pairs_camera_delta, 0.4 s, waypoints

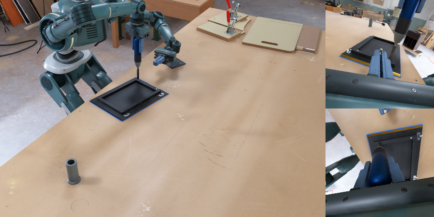R -122 -290 1784, -3 82 57, 78 37 -50, 35. L -33 -234 1894, -48 51 -71, -88 -29 38, 2. Base. Camera 991, 2 -82 -58

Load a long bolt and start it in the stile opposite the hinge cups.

R: position x=+73 y=-93 z=-15 rotation rx=+0.0 ry=+0.1 rz=-0.2 grip=-35 | L: position x=+0 y=+0 z=+0 grip=+3 | base forward=+0 left=+0 turn_left=+0.0
